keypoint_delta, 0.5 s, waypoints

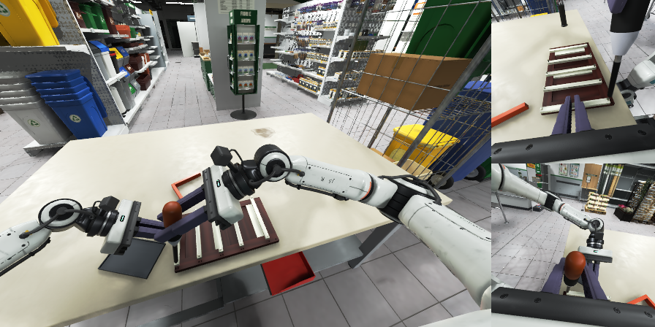R -170 315 191, -85 47 -24, -28 -1 96, 36. L -214 479 267, 72 66 21, 28 0 -96, 8. Base. Head -16 38. Camera 517, 0 61 79, 100 0 0

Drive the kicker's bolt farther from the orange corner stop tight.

R500499500490500535510501466 L500503500500500495498500503 B500500500 E501500
